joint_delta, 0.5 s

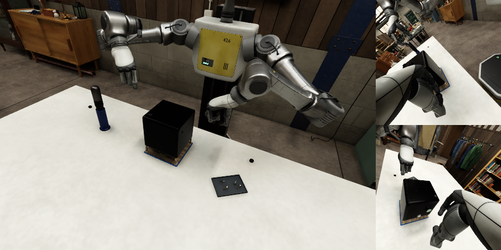R joints 56 65 -31 124 86 -76 25, 579 -185 242, -9 9 -99, 71 71 0, 15, tips 16 29 122, 18 73 123, 7 47 80, -11 43 71. L joints 49 55 -31 125 94 -84 -16, 528 158 154, 0 7 -100, -5 100 7, 3, tips 17 -37 122, 19 -65 123, 7 -48 70, -11 -46 62. Torso joints 612. Base. Camera 1117 276 599, -73 -30 -62, -43 90 7

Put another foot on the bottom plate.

R372622615432684521331501t500499500m500500500r500500500 L655410446379465455593497t499495498i500505498m500500500r500500499 B500500500
